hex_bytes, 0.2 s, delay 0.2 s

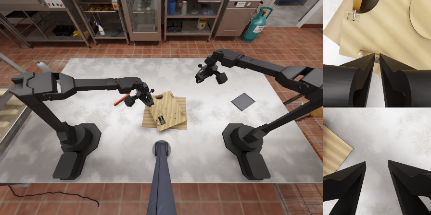R 242 511 490, -11 99 12, 77 0 64, 30. L -80 586 376, 15 98 10, 54 1 -84, 6. Head 0 60. Camera 1412, 0 87 50, 100 0 0

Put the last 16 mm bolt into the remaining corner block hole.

8008008008008008008C87F67FD812800800800FFF800800
